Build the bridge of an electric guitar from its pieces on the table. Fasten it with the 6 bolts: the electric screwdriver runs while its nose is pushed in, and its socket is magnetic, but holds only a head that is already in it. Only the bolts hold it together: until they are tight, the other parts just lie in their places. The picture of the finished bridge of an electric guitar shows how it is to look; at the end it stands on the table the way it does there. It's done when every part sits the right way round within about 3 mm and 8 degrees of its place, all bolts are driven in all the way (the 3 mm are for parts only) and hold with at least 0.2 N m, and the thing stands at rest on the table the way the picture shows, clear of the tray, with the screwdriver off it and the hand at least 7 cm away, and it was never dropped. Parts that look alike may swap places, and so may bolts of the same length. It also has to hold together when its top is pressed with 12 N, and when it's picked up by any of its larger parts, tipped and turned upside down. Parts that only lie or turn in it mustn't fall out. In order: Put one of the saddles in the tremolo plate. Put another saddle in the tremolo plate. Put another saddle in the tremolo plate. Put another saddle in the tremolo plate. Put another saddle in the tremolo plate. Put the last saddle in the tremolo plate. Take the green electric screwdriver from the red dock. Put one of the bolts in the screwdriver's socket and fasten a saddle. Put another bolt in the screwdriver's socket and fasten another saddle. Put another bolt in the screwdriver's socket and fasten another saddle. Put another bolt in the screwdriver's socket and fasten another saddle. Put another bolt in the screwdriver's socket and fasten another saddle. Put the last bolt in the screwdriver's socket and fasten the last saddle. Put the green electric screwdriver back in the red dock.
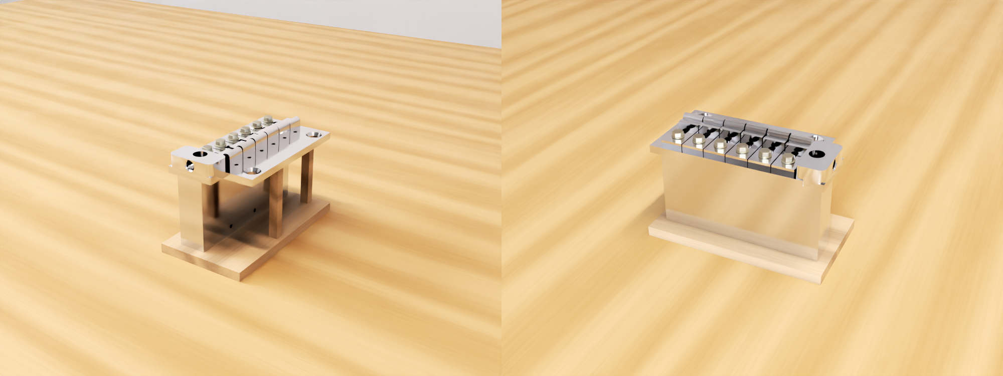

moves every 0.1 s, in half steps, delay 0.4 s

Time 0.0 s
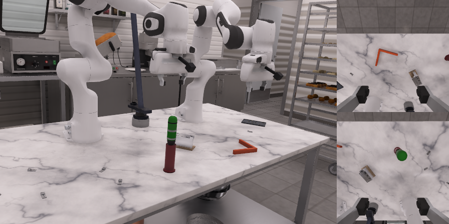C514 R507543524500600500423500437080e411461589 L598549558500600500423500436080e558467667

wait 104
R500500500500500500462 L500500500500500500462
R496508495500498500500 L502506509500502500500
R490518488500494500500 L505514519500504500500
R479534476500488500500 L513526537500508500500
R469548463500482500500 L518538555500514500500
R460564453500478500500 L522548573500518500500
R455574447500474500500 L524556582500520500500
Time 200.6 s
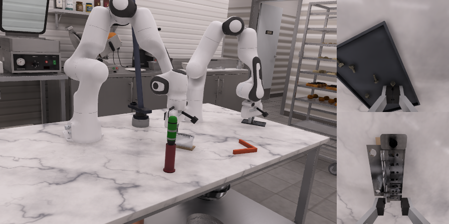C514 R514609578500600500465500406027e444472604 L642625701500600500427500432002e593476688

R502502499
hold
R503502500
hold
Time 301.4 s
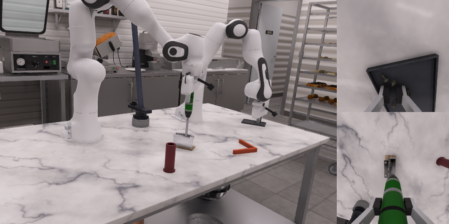C514 R528568571500600500468500405035e423462577 L656625705500600500440500420009e598480686

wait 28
R500500500
R500498500
hold
R500496500
R500494500
R500492500
R500492500
R500492500
R500492500
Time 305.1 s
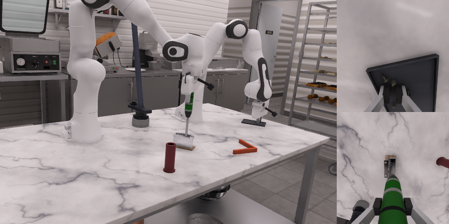C514 R528568571500600500468500405035e423462577 L656625705500600500440500420009e598480686

R502490499
R503486500
R501480502
R500468500
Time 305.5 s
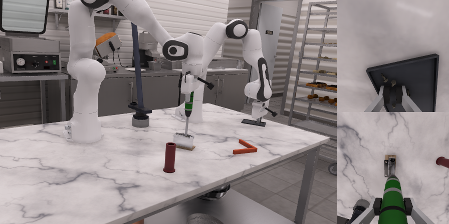C514 R528567571500600500468500405035e422462577 L656625705500600500440500420009e598480686

R499456498e477500475
R500454500
R503460500
R503472500
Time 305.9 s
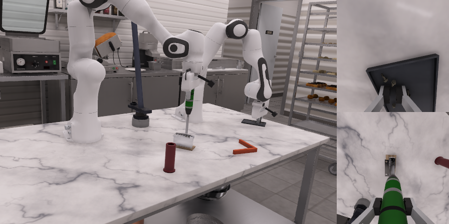C514 R528564571500600500468500405035e421462576 L656625705500600500440500420009e598480686

R500482500 L500498500
R498490501
R500494500
hold
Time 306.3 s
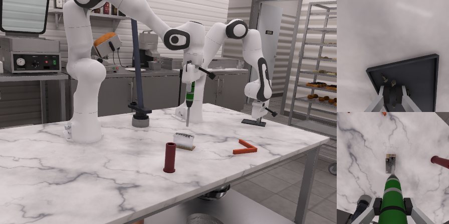C514 R529555571500600500468500405035e417462572 L656625705500600500440500420009e598480686

hold
hold
hold
hold
hold
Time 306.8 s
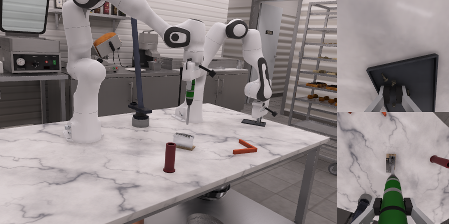C514 R529554571500600500468500405035e416462571 L656625705500600500440500420009e598480686

hold
hold
L500500500500500500491
hold
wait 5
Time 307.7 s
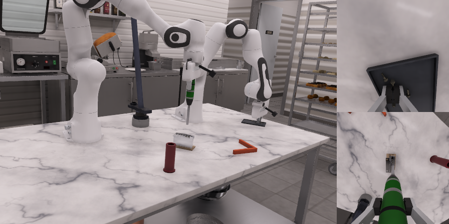C514 R529554571500600500468500405035e416462571 L656625705500600500440500420002e598480686

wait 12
L500496500
L499488498
L498476494499502498500
L494460487497506500500
L487452472493510501500
L477458448484518500500
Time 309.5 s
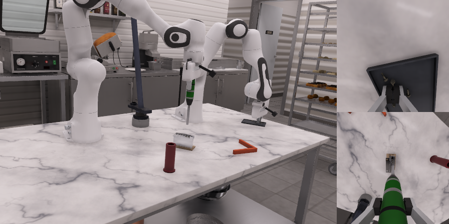C514 R529554571500600500468500405035e416462571 L656624705500600500440500420002e598480686

L469472432480526501500
L465482422479528500500
L466486419479530500500
L460490419477530501500
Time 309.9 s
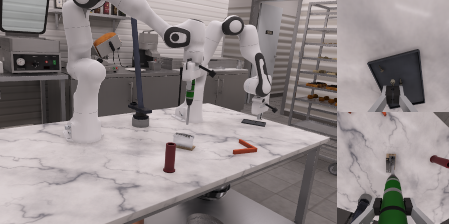C514 R529554571500600500468500405035e416462571 L655617702500600497437498423002e590474687

L456490420477530501500
L456492420477528501500
L457490418477528501500
L454492418479530502500
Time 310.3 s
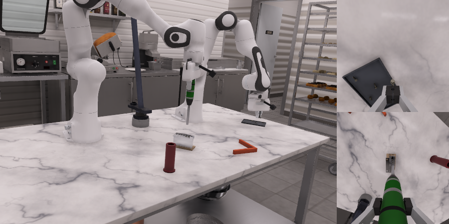C514 R529554571500600500468500405035e416462571 L648612686499599483422489438002e583469689

L453490419477530501500
L450490419477530501500
L449490420477530501500
L447492419477530501500
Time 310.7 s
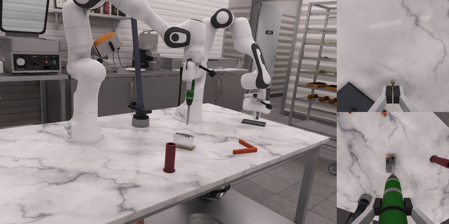C514 R529554571500600500468500405035e416462571 L638610669494595468411480459002e578467688

L447494419477530501500
L444494421477530501500
L442492426477528501500
L441490427477528501500
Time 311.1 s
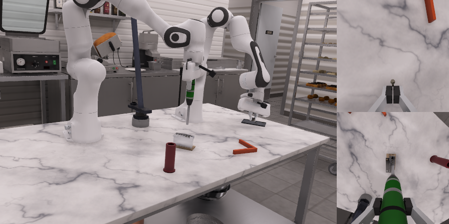C514 R529554571500600500468500405035e416462571 L627608649484588455404475487002e574466685

L439490428479530500500
L437490428479530500500
L438490429477530501500
L441492430477530501500
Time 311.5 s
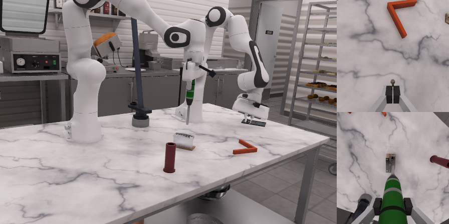C514 R529554571500600500468500405035e416462571 L616607634474581447404475509002e573466683

R503498500 L442494431477528501500
R508496501502504499500 L440494433477528501500
R518494503505508496500 L440494435477530501500
R532492507508512494500 L439494437480530501500
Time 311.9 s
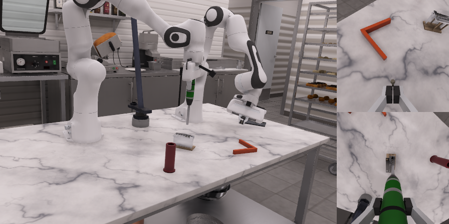C514 R529554571500600500468500405035e416462571 L601604617460571441409480537002e573467678

R547490510511518491500 L441494440480528501500
R562486511514524488500 L445494447482524500500
R569484510515526487500 L453496456484520500500
R570484512515528487500 L463496463487518500500
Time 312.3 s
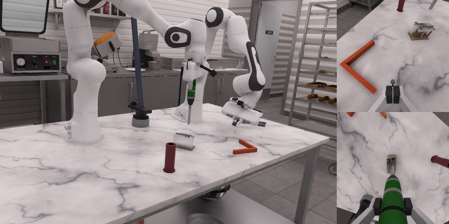C514 R531553571502600503465503407035e418462573 L588603603447561441420488559002e575470673

R567484511514526488500 L474496472490514501500
R562486511514524488500 L483496483493508501500
R553490510511520488500 L489498491496504501500
R543494508508516491500
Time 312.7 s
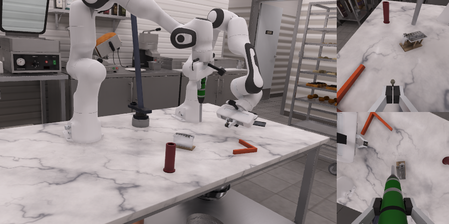C514 R543551573510599511451514414035e425462579 L578602593438554444431496572002e577471670

R532496507506512495500
R518500506505506496500
R510502505
R504502502502502499500 L500500500
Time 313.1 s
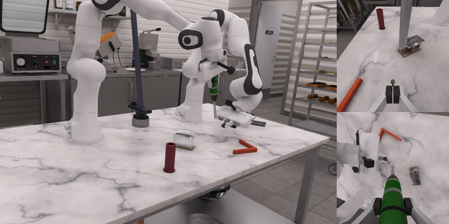C514 R556548576520596518439527426035e433465586 L574601588434551445436500577002e578473667

R500500500500502500500
hold
hold
hold
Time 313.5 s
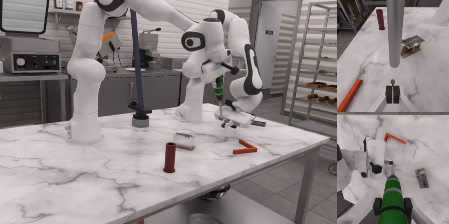C514 R561549577524595520436531430035e436466588 L574601588433551445436500577002e578473667

hold
hold
hold
hold
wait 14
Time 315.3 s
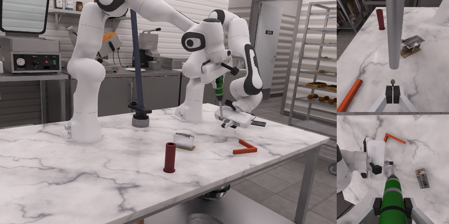C514 R561549577524595520435531431035e436466588 L574601588433551445436500577002e578473667

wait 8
L498496501
L497490500
L496484498
L493476495
L493476495
L495480497
L497488500
L500490500
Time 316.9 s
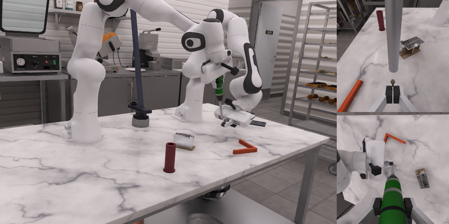C514 R561549577524595520435531431035e436466588 L573599588434551445436500577002e576472668

hold
hold
hold
hold
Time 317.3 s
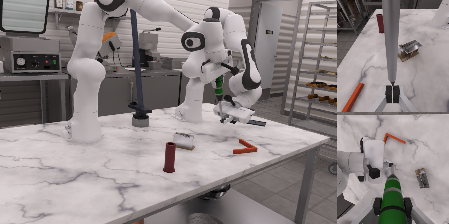C514 R561549577524595520435531431035e436466588 L572595587434551445436500577002e572470670

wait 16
L499500498
L499498498
L499496498
hold
L499498498
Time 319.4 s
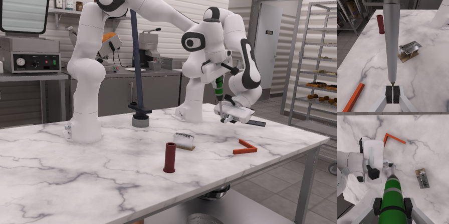C514 R561549577524595520435531431035e436466588 L572595587433551445436500577002e572469670

L499498498
L502496499
L502496499
hold
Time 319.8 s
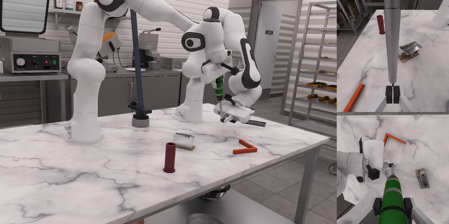C514 R561549577524595520435531431035e436466588 L572594587433551445436500577002e572469671

R500498500 L497498500
hold
hold
hold
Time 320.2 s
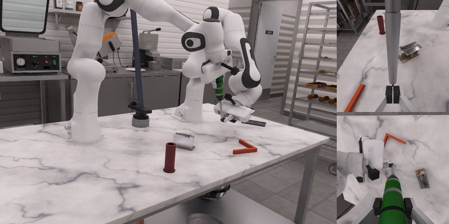C514 R561549577524595520435531431035e436466588 L572594587433551445436500577002e571469671

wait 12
R501500502500498497500
R501500502496486495500
R501500502494472492500
R500500500492464491500e501500504 L499498498
R500500500492466491500
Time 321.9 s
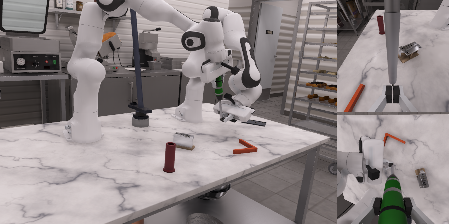C514 R561549577523595520435530431035e436466588 L572593587433551445436500577002e571469671

R500500503493478495500
hold
hold
R501500502502500499500
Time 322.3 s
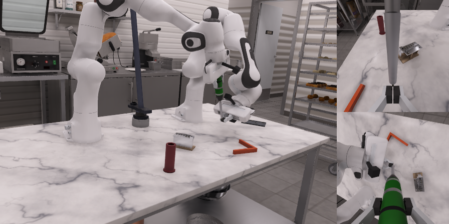C514 R561549577524595520450530419035e436466588 L572593587433551445436500577002e571469671

hold
hold
hold
hold
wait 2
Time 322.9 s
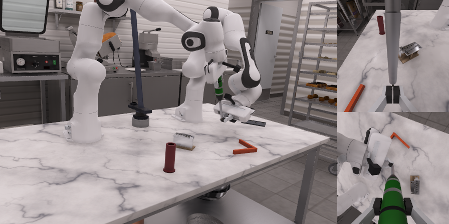C514 R561548578524595519458528413035e436466589 L572593587433551445436500577002e571469671

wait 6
R500502500497488497500
R500502500495474494500
R500502500494466492500
R501500502491464492500
R503500503493474495500
R501502502
R500502500
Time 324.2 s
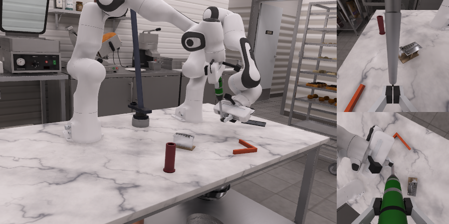C514 R561549577524595520471526408035e436466588 L572593587434551445436500577002e571469671

R498502501502500499500
hold
hold
R501500502
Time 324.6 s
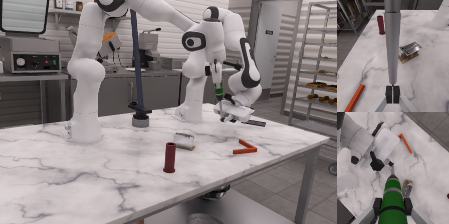C514 R561549577523595520485523404035e436466588 L572593587434551445436500577002e571469671

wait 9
R501502502499492498500
R501502502495476494500 L500498500
R501502502492466491500
R500502500492464491500
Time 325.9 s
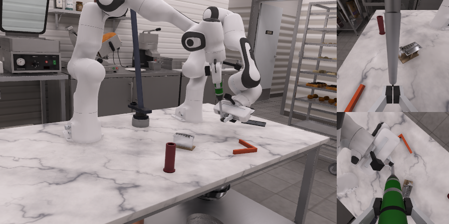C514 R561549578524595520486523404035e436466588 L572593587433551445436500577002e571469671

R500502500495472494500
R500502500497486497500
hold
L500498500
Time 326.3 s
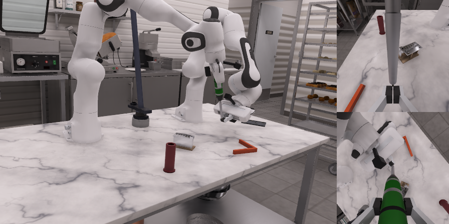C514 R561549578524595520504519402035e436466588 L572593587434551445436500577002e571469671

hold
hold
R500500500
hold
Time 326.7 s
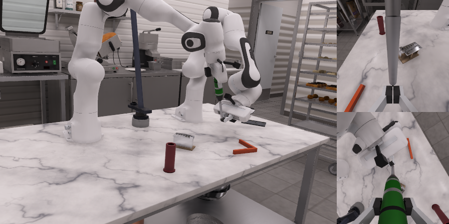C514 R561549578524595520514517402035e436466587 L572593587433551445436500577002e571469671

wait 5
L500498500500500500514
L500500500500500500512
hold
hold
L500500500
hold
hold
hold
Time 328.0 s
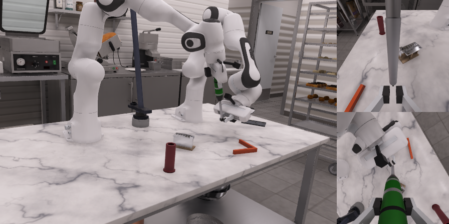C514 R561549578524595520514517402035e436466588 L572593587433551445436500577014e571469671

hold
hold
hold
hold
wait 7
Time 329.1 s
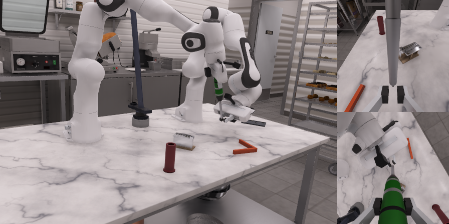C514 R561549578524595520514517402035e436466588 L572593587433551445436500577014e571469671

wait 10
R499494498 L503498503
R497488497 L509492508
R492482496 L520490517502498499500
R486484496498500501500 L530494530506492500500
R474492494495500504500 L541500539511484501503
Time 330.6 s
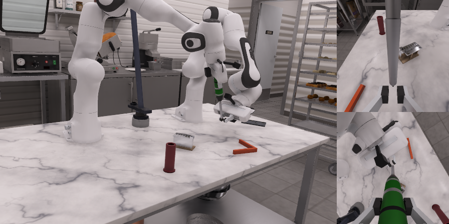C514 R561549578524595520514517402035e436466588 L572593587433551445436500577014e571469671

R454506492492500509500 L551506548517476501500
R436516489490500513500 L558510556520472502500
R422526488489500517500 L562514561520470502496
R415532486487500519500 L560516559521468500500
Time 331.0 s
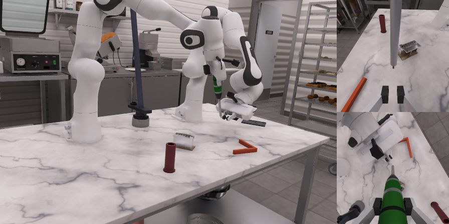C514 R557547577522596518514515402035e433465585 L578592593437553444432496573014e569467674

R412536485487498519500 L559516560523468502500
R419536487489498517500 L557516559523470502500
R433534491490500513500e470498473 L557518562523470502500
R451530494493500511500 L559518563523468499500
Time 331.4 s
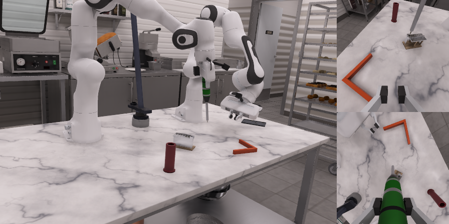C514 R544551574513599511512509401035e426463580 L589594604448560439419487557013e567465678

R469530497495500507500 L558516566523468499500
R482526500497500505500 L557516567523470502500
R492520499 L558516569523470502500
R498510501 L558516569524468501500
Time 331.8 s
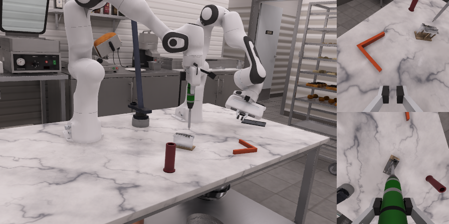C514 R528559572503600502512502401035e417462573 L602598617461569439409477534012e566464681

L557516567524468501500
L555516569521468500500
L554516570521470500500
L554516570524470501500
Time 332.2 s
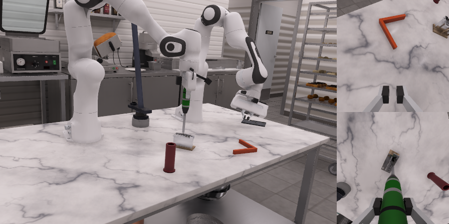C514 R525564572500600500512500401035e417462573 L614601632473578444404473507012e567464684

L552518571524468501500
L549518574523468502500
L545516578523470502500
L543516576523470499500
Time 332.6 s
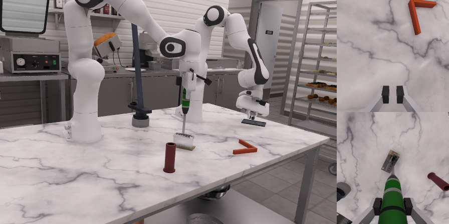C514 R525564572500600500512500401035e417462573 L627605649486588454407473477012e571465687

L542518575523468499500
L540518576524468501500
L536516577524470501500
L533514577523470502500
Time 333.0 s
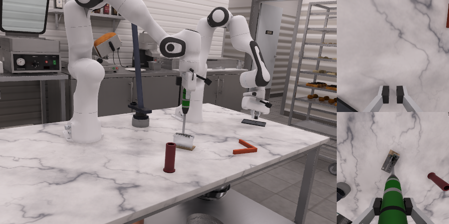C514 R525564572500600500512500401035e417462573 L636608663493593465414476454012e574466688

L535516575523470502500
L533516574521470500500
L529518565518474500500
L522518554516478500500
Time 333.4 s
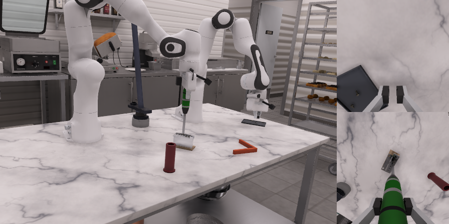C514 R525564572500600500512500401035e417462573 L645612682499598482430486430012e581469689

L516518541514484501500
L512516527510488499500
L506518513
L501514504
